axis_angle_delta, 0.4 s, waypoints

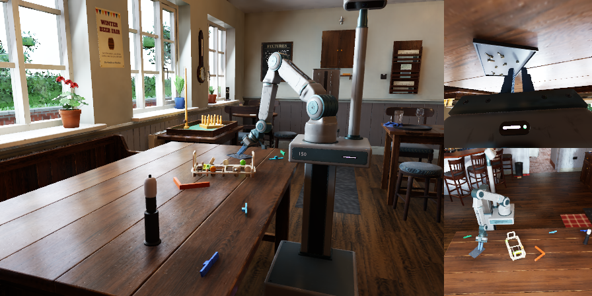R -174 -462 34, -16 -65 -74, 97 -24 0, 14. Base. Camera 1695 92 444, -92 -33 -19, -34 94 0

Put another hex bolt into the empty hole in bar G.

position: 0.1 0.4 -0.5; rotation: -0.97 0.20 0.15 9.3
base: 0.0 0.0 0.0
